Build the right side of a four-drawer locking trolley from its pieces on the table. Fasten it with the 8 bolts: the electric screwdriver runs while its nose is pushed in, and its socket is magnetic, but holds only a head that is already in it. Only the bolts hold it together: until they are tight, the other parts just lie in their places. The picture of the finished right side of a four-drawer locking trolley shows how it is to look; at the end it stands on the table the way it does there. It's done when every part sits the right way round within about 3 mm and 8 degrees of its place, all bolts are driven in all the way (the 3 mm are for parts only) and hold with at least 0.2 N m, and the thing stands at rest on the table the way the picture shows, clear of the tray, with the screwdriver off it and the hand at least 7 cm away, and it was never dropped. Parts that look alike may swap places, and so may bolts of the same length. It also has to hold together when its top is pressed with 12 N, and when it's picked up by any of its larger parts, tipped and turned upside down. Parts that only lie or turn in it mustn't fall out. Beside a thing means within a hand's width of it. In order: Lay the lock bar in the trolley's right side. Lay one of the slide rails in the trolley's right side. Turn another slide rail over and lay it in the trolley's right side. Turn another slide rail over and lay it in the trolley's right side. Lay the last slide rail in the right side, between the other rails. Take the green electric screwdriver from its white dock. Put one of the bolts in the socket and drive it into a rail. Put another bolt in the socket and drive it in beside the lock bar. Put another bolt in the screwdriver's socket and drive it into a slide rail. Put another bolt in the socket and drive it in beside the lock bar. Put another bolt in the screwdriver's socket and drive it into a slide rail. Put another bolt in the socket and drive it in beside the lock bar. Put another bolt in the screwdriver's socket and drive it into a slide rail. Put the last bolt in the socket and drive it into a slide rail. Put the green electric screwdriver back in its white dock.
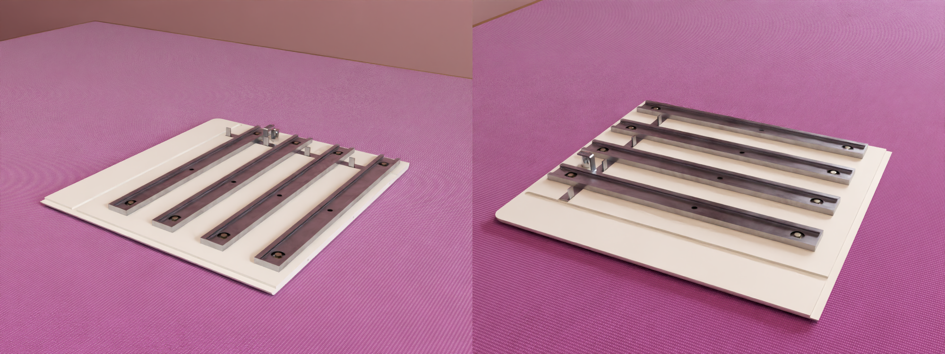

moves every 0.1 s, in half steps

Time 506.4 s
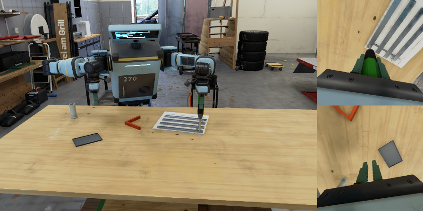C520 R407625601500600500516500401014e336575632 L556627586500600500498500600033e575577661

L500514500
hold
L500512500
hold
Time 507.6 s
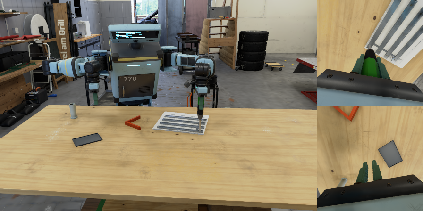C520 R407624601500600500516500401014e336575632 L556628586500600500498500600033e575578661

hold
hold
hold
hold
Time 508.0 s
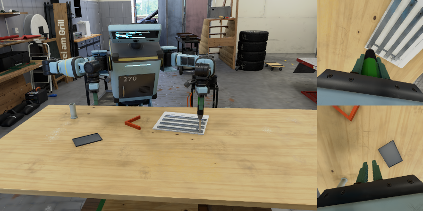C520 R407624601500600500516500401014e336575632 L556628586500600500498500600033e575578661

hold
hold
hold
hold
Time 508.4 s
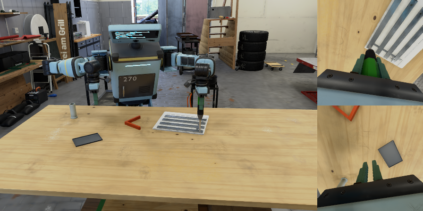C520 R407624601500600500516500401014e336575632 L556628586500600500498500600033e575578661

hold
hold
hold
hold
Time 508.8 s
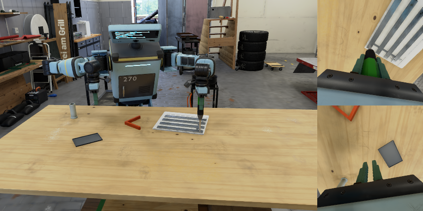C520 R407624601500600500516500401014e336575632 L556628586500600500498500600033e575578661

hold
hold
hold
hold
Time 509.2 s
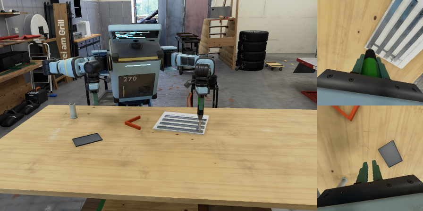C520 R407624601500600500516500401014e336575632 L556628586500600500497500600033e575578661

hold
hold
hold
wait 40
L500506500
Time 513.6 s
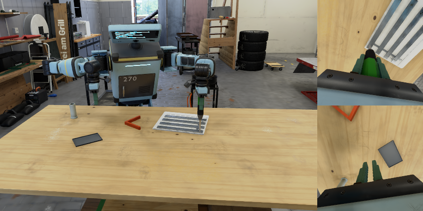C520 R407624601500600500516500401014e336575632 L556628586500600500498500600033e575578661

L500498500
L500480500
L500456500
L500434500
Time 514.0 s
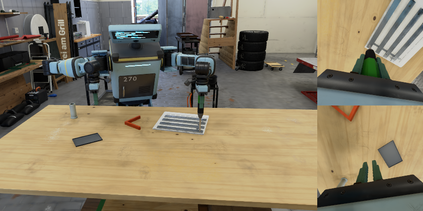C520 R407625601500600500516500401014e336576632 L556624586500600500498500600033e575576661

L499426502
L499440502e492466497
L500458500
L498478499
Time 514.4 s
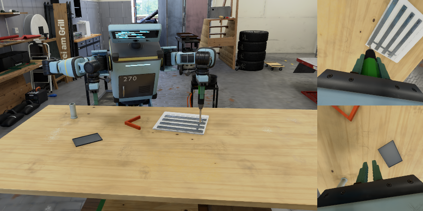C520 R407624601500600500516500401014e336575632 L556611586500600500498500600033e574570661

L498490499
hold
hold
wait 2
B500499499
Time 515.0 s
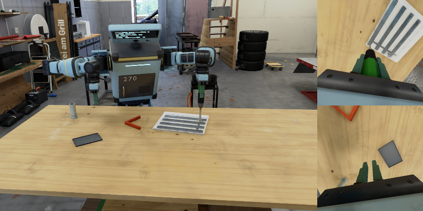C520 R407625601500600500516500401014e336575632 L556610586500600500498500600033e573570661

B498496495
B496492488
B493486480
B490481473
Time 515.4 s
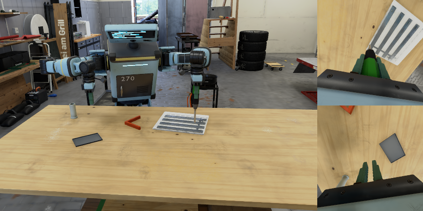C520 R400624603500600500513500401014e330575637 L548611584499600500501500600033e567570657

B488477467
B486473462
B484470457
B482467453
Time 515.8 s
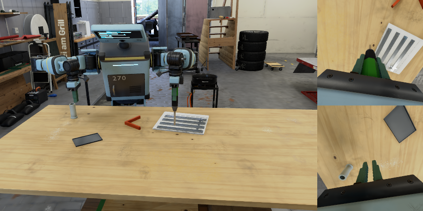C520 R374625613500600500502500400014e308575655 L519611577499600500512500599033e547570648

B481466450
B481465449
B481464448
B481464449
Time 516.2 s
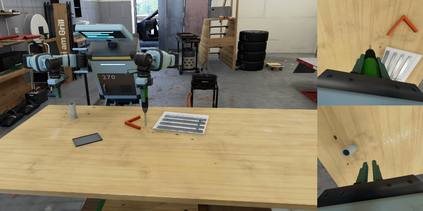C520 R337625634500600500485500401014e283575682 L474611573500600500529500596033e517570639

B481466450
B482468453
B484470456
B486472461
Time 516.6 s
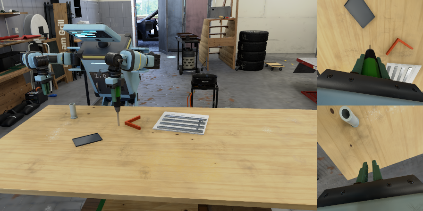C520 R310625655500600500471500404014e263575712 L437610576500600500542500591033e489570635

B487476466
B490481472
B492485479
B495490486
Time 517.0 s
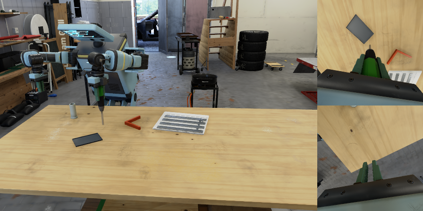C520 R298625668500600500464500407014e253575731 L419610580500600500549500587033e471570635

B498495493
hold
hold
hold
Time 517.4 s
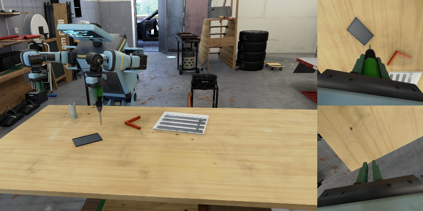C520 R296625670500600500463500407014e252575733 L416611580500600500550500587033e469570635

hold
hold
hold
hold
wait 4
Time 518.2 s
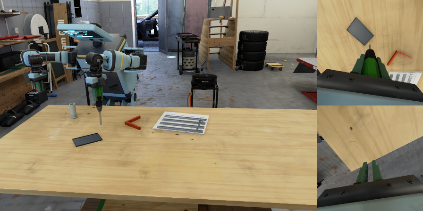C520 R296625670500600500463500407014e252575733 L416610580500600500550500587033e469570635

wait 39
L497496503
L491496512500504500500
L478492526500508500500
L462490541500512500500
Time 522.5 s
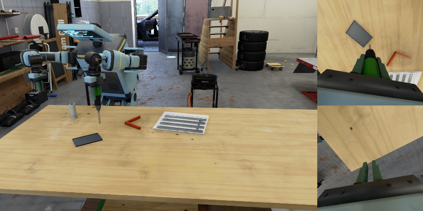C520 R296625670500600500463500407014e252575733 L412610584500600500553500585033e469570635

L448486556500518500500
L439484567500522500500
L436482572500522500500e481488500
Re500500500 L436484572500522500500
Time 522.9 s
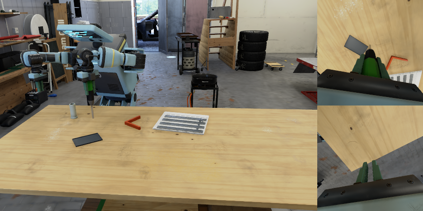C520 R296625670500600500463500407014e252576733 L399607598500600500566500575033e467568634

L437484573500522500500
L440480572500522500500
L440486572503524499500
L438482571502524501500
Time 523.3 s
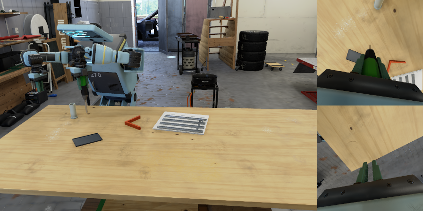C520 R296625670500600500463500407014e252575733 L386604614500600500578500562033e460566634

L436482572500522500500
L434482576500522500500
L434482578500524500500
L435482574500524500500e442482509
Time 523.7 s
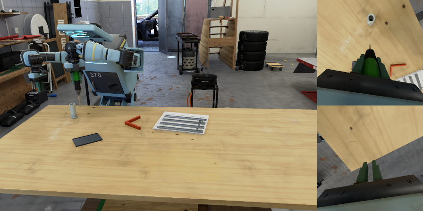C520 R296625670500600500463500407014e252575733 L372600630500600500588500548033e448564634

L436484572500522500500
L436484572500522500500
L439486569502522501500
L443488562502520501500
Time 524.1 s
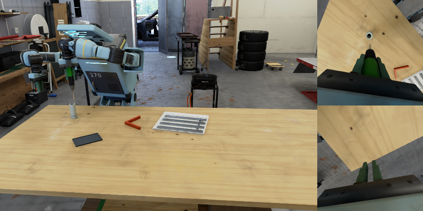C520 R296625670500600500463500407014e252575733 L359598644501600500594499535033e434561637

L456490552500516500500
L470492536500510500500e470486513
Re500498500 L484494520500506500500
L495496507
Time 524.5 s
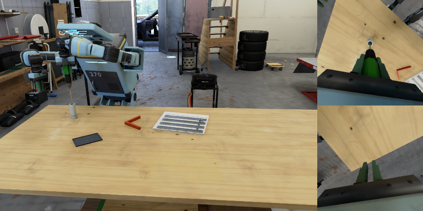C520 R296625670500600500463500407014e252574733 L352597652501600500597499526033e426558640

L501500503500500500500
L500494500
hold
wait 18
L500500500
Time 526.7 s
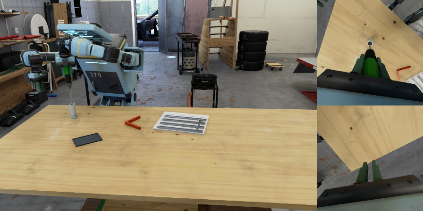C520 R296625670500600500463500407014e252575733 L352597652501600500597499526033e426559640

L499504502
L499514502
L499530502
L500544500
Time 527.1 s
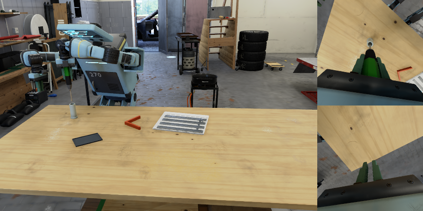C520 R296625670500600500463500407014e252575733 L352599653501600500597499526033e426561639

L500554500
L500558500e507526492
L500560500
L502558501
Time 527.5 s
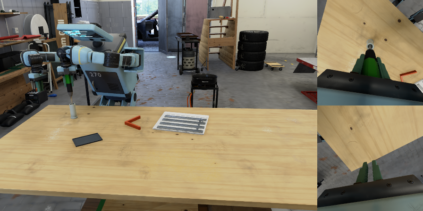C520 R296624670500600500463500407014e252575733 L352613653501600500597499526033e427567638

L502556501
L499548502
L499534502
L499526502
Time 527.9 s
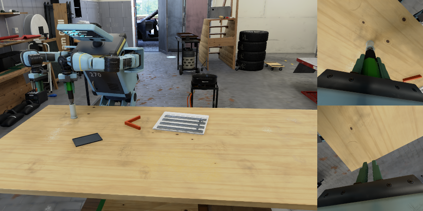C520 R296625670500600500463500407014e252575733 L352624653501600500597499526033e427574637

L500518500
L500514500
L500508500
hold
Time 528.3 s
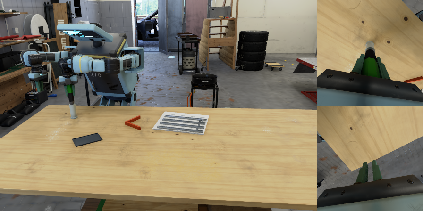C520 R296625670500600500463500407014e252575733 L352628653501600501597499526033e427576637

L498500499499500502500
hold
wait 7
L498502499499500502522
hold
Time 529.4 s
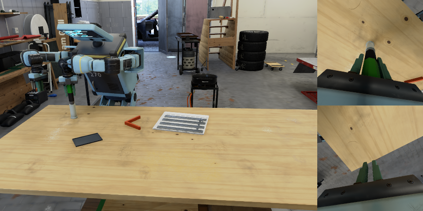C520 R296625670500600500463500407014e252575733 L352628653500600501597500526038e427576637

hold
hold
L502496501
L502490501
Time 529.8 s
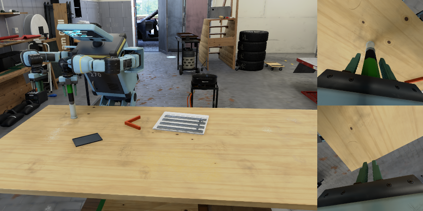C520 R296625670500600500463500407014e252575733 L352628653500600500597500526055e428576636

L502474501e499478502
L501454498
L501438498
L498430499
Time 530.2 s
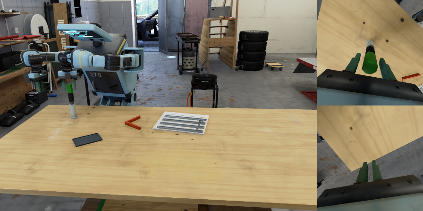C520 R296625670500600500463500407014e252575733 L352619653500600500597500526055e428570637

L497430501
L500434500
L500448500
L500466500
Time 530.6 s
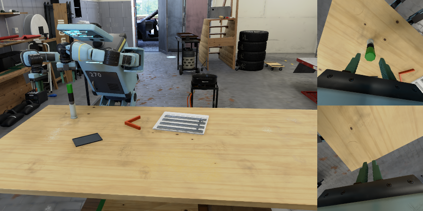C520 R296625670500600500463500407014e252575733 L352604653500600500597500526055e427564639

L500482500
hold
hold
hold
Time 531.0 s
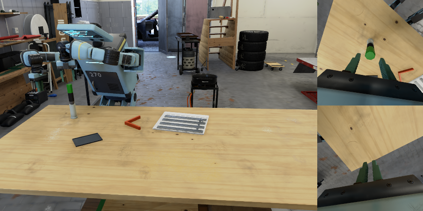C520 R296625670500600500463500407014e252575733 L352603653500600500597500526055e427563639

hold
hold
hold
hold
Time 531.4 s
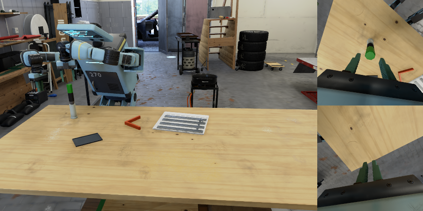C520 R296625670500600500463500407014e252575733 L352603653500600500597500526055e427563639

hold
hold
hold
hold
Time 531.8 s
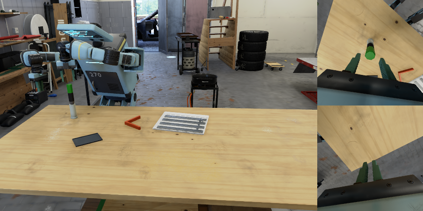C520 R296625670500600500463500407014e252575733 L352603653500600500597500526055e427563639

done
